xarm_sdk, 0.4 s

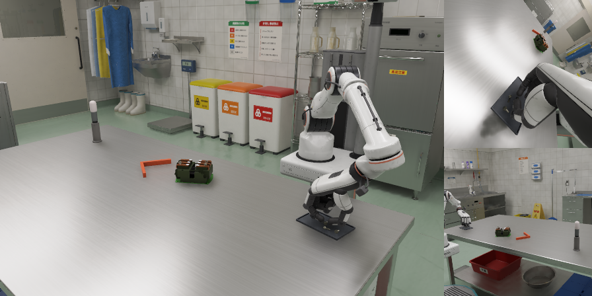R 574 306 13, -14 -2 -99, 7 -100 1, 1, tips 24 50 154, 25 83 157, 9 62 105, -14 57 94, -30 56 84. Base. Camera 1534 720 598, -72 -62 -33, -65 76 -1
arm.set_servo_cartesian([574.5, 306.2, 12.8, 179.2, 8.1, 3.9])
arm.set_gripper_position(5)
arm.move_thumb(24.3, 50.1, 154.4)
arm.move_index(25.4, 82.9, 156.8)
arm.move_middle(9.1, 61.6, 105.1)
arm.move_ring(-13.8, 56.9, 93.5)
arm.move_little(-30.4, 55.6, 84.2)
base.move(0.0, 0.0, 0.0)

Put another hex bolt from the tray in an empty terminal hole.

arm.set_servo_cartesian([575.0, 309.1, 9.5, 179.3, 7.9, 3.9])
arm.set_gripper_position(4)
arm.move_thumb(24.4, 50.1, 154.3)
arm.move_index(25.1, 83.1, 156.5)
arm.move_middle(9.1, 61.5, 105.1)
arm.move_ring(-13.8, 56.9, 93.6)
arm.move_little(-30.2, 55.6, 83.7)
base.move(0.0, -0.1, 0.0)
